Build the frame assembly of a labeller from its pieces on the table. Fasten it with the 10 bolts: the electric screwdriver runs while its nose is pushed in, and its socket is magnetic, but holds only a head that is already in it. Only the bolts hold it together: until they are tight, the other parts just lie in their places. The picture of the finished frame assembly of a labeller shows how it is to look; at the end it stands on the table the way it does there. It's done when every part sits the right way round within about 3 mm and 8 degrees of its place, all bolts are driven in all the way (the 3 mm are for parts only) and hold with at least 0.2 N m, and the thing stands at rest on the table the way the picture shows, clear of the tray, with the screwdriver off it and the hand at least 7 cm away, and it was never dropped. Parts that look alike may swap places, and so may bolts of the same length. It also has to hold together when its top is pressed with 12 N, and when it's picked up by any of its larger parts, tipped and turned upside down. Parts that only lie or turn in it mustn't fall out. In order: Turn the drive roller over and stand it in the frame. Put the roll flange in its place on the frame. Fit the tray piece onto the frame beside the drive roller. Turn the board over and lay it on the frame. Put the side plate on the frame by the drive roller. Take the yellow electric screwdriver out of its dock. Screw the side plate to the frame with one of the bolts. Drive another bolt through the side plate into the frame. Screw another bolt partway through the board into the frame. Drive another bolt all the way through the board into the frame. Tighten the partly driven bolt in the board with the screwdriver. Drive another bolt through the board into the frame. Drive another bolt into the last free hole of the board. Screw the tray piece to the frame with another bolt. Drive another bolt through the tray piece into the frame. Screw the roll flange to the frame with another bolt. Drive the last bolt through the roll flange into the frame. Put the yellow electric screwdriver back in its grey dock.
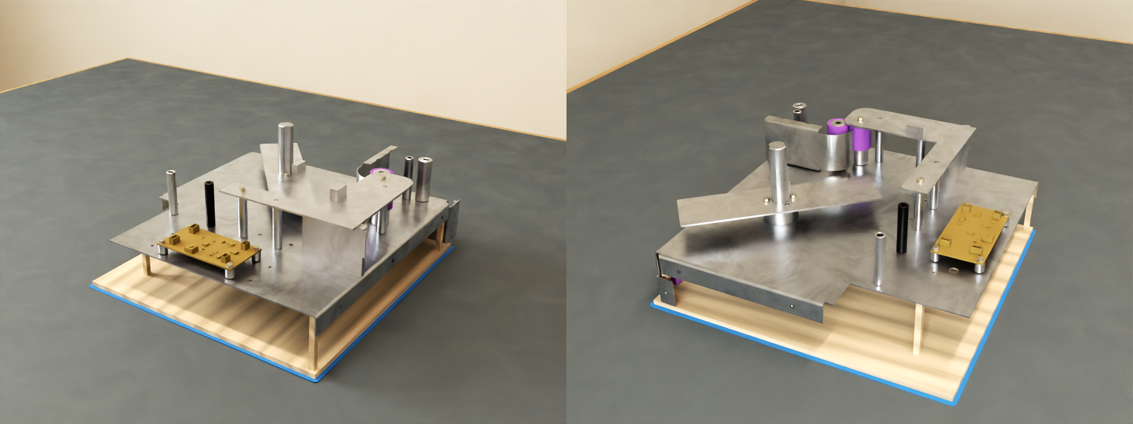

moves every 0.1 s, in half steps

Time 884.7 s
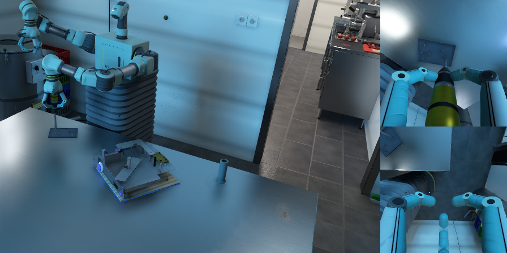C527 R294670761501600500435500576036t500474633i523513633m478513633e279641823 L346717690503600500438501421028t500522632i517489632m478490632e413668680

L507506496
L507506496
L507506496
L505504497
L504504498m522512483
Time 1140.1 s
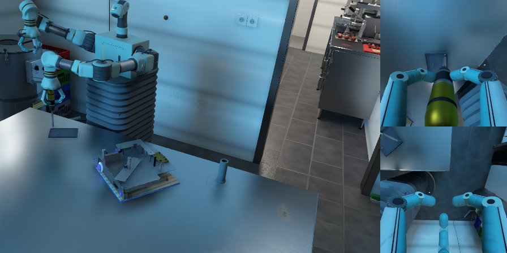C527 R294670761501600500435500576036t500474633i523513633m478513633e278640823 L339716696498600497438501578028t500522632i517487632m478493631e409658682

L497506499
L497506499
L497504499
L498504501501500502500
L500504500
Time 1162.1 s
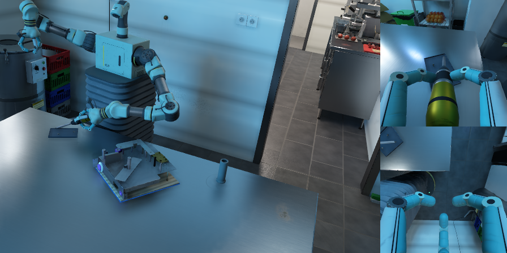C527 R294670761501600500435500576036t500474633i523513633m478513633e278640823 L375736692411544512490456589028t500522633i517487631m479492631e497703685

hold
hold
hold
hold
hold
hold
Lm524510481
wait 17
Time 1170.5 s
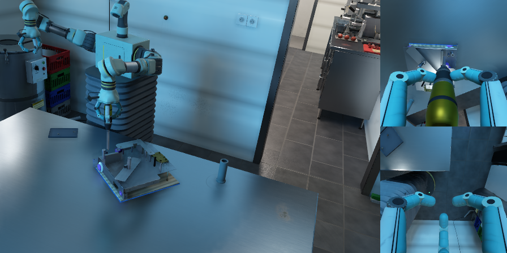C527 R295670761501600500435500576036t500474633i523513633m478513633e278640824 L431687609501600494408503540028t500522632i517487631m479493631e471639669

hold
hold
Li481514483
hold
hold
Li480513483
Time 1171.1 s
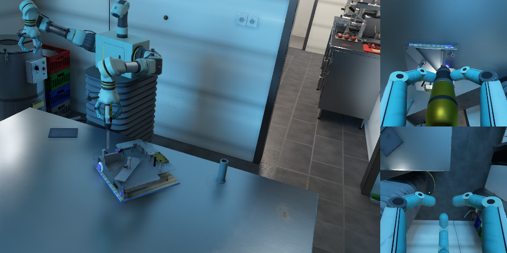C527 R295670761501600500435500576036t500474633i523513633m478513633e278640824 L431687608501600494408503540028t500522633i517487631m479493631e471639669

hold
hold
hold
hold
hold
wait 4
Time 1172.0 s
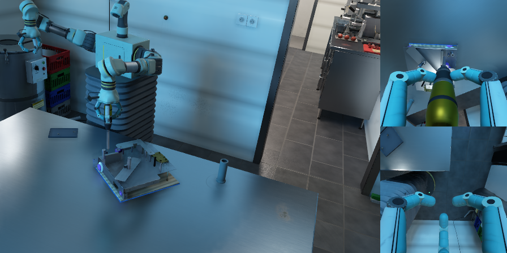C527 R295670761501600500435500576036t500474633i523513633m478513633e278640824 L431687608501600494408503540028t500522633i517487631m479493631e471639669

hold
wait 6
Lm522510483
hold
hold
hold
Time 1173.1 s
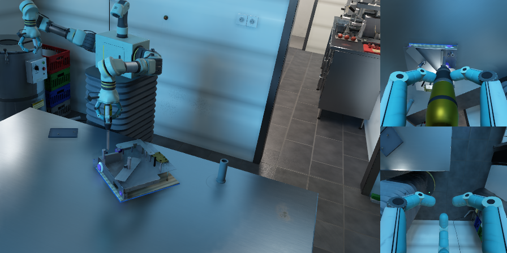C527 R295670761501600500435500576036t500474633i523513633m478513633e278640824 L431687608501600494408503540028t500522633i517487631m479493631e471639669

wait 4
L502498504
L502502504501500502500
L502512504
L502524504
L505536504
L505548504
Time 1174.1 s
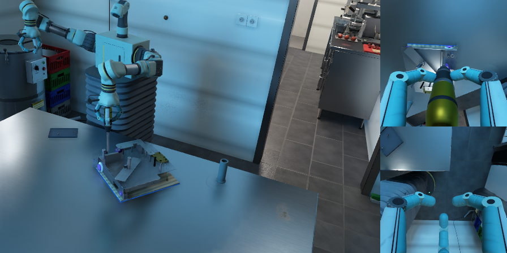C527 R295670761501600500435500576036t500474633i523513633m478513633e278640824 L431691609500600495408502540028t500522633i517487631m479493631e472641669

L505552504
L502546504
L502532504501500502500
hold
L502504504
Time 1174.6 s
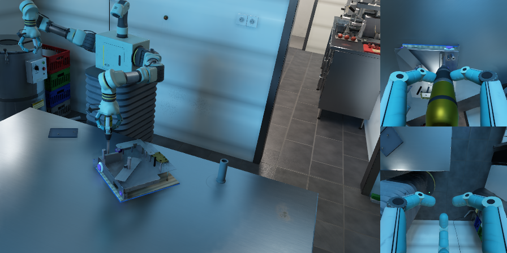C527 R295670761501600500435500576036t500474633i523513633m478513633e278640824 L431701609500600495408502540028t500522633i517487631m479493631e474647668

hold
hold
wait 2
Lt500485489
Li480514483
hold
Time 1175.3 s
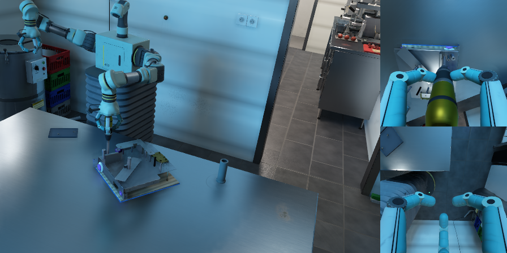C527 R295670761501600500435500576036t500474633i523513633m478513633e278640824 L431701609500600495408502540028t500522632i517487631m479493631e474647668

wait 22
Lm522510484
hold
hold
hold
Li480514482
hold
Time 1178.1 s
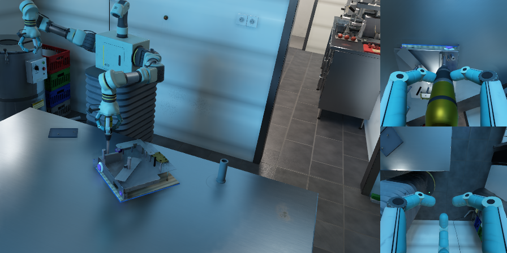C527 R295670761501600500435500576036t500474633i523513633m478513633e278640824 L431701609500600495408502540028t500522632i517487631m479493631e474647668

hold
hold
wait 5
Lm521511484
hold
hold
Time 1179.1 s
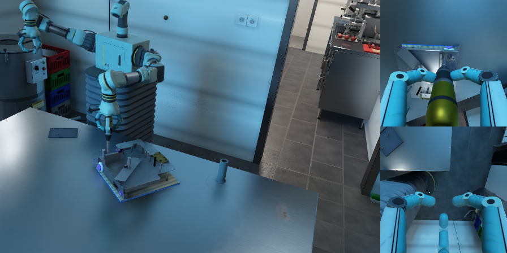C527 R295670761501600500435500576036t500474633i523513633m478513633e278640824 L431701609500600495408502540028t500522632i517487631m479494631e474647668

hold
L500498500499500498500
L499500498
L498502496
L498502496
hold
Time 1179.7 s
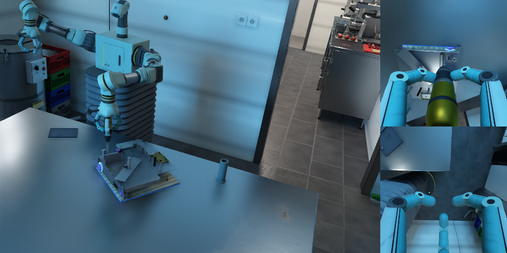C527 R295670761501600500435500576036t500474633i523513633m478513633e278640824 L431702608501600495408503540028t500522632i517487631m479494631e473647668

hold
hold
L502496504
Lt500484489
hold
hold
hold
hold
hold
Lm522510484
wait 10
Li481515482
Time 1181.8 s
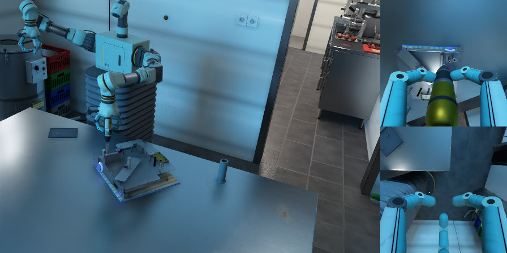C527 R295670761501600500435500576036t500474633i523513633m478513633e278640824 L431702608501600495408503540028t500522632i517487631m479493631e472647668

hold
Lm521510484
hold
hold
hold
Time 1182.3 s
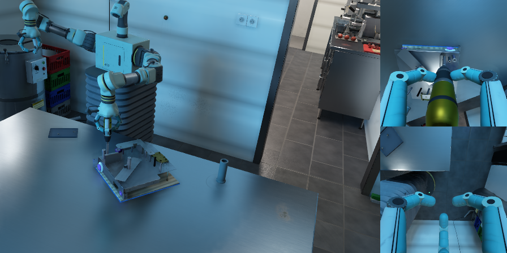C527 R295670761501600500435500576036t500474633i523513633m478513633e278640824 L431702608501600495408502540028t500522632i517487631m479493631e472647668

hold
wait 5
L503498501
L503500501
L502504504
L502504504
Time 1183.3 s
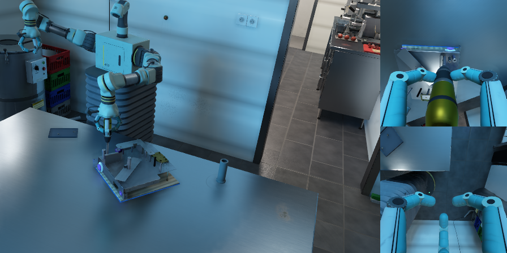C527 R295670761501600500435500576036t500474633i523513633m478513633e278640824 L431703607501600495408502540028t500522632i517487631m479493631e472648668

L502504504
L502504504
L501506502
L502504504
L500504504
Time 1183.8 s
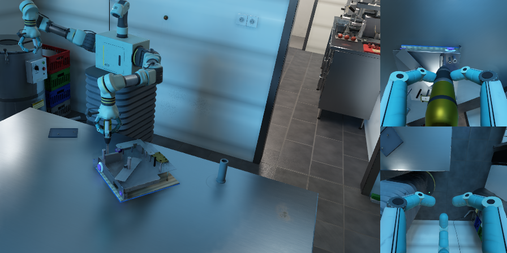C527 R295670761501600500435500576036t500474633i523513633m478513633e278640824 L431705607500600495409502540028t500522632i517487631m479493631e473649668

L500506504
L501496502
hold
hold
hold
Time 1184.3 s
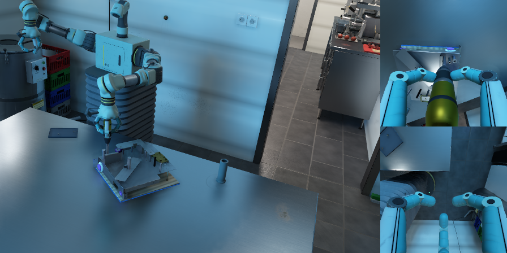C527 R294670761501600500435500576036t500474633i523513633m478513633e278640824 L430705607501600495408502540028t500522632i517487631m479493631e472649668

hold
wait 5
Lm520511485
L502496504
hold
hold
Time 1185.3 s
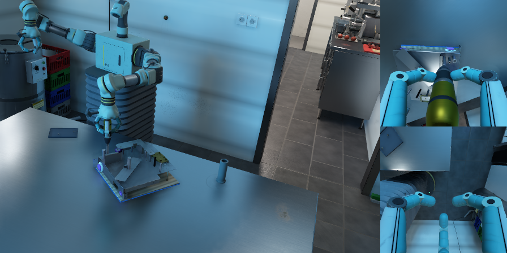C527 R295670761501600500435500576036t500474633i523513633m478513633e278640824 L431705608501600495408502540028t500522632i517487631m479494631e472649668

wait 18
L502500504
L502510504
L502520504
L501528502
L503532501
L503534501m520510486
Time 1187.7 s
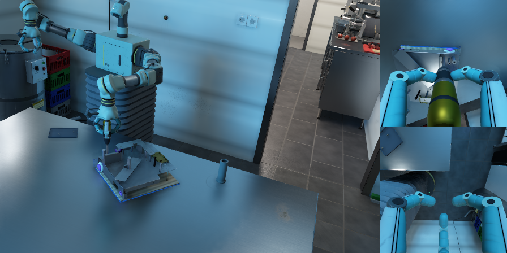C527 R294670762501600500435500576036t500474633i523513633m478513633e278640824 L430706608500600494408502540028t500523632i517488630m478494629e473650667

L504536500i480514484m522506486
L506538499m522506487
L508538498
hold
L509538500t500484491
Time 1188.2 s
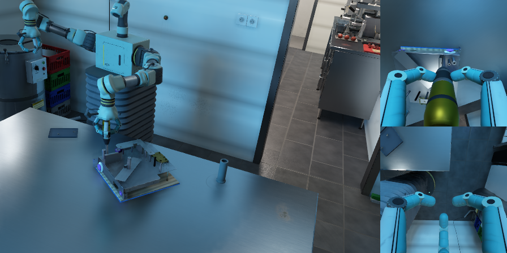C527 R294670762501600500435500576036t500474633i523513633m478513633e278640823 L430706608500600493408502540028t500523631i520488630m481492628e472651667

Lm519508489
hold
hold
L510538502
hold
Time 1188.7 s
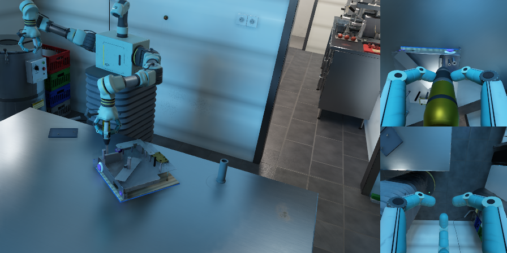C527 R294670762501600500435500576036t500474633i523513633m478513633e278640823 L430707608499600493408502540029t500523630i520488630m481492628e472651667

L508538503
hold
L507538501
hold
hold
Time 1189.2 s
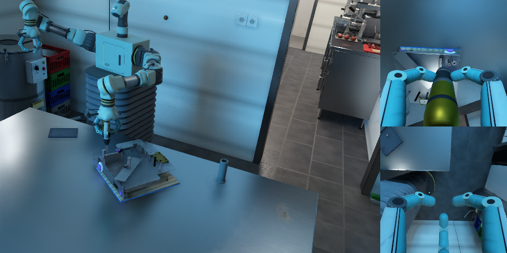C527 R294670762501600500435500576036t500474633i523513633m478513633e278640823 L430707608499600493408502540029t500523630i520488629m481492628e472651667

L510540502
hold
L510538502
hold
hold
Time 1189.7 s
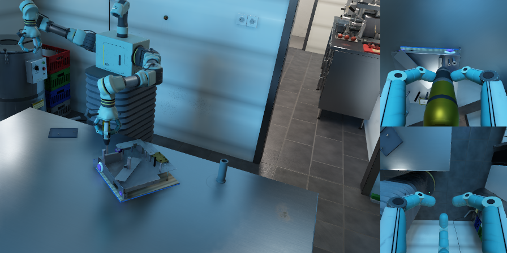C527 R294670762501600500435500576036t500474633i523513633m478513633e278640823 L430707608499600493408502540029t500523630i520488629m481492628e473651667

L507540501
hold
hold
L510538502
hold
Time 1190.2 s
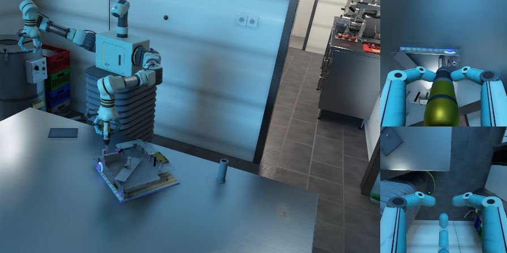C527 R294670762501600500435500576036t500474633i523513633m478513633e278640823 L430707608499600493408502540029t500523630i520488629m481492628e472651667

L510538502
L510540502
hold
hold
hold
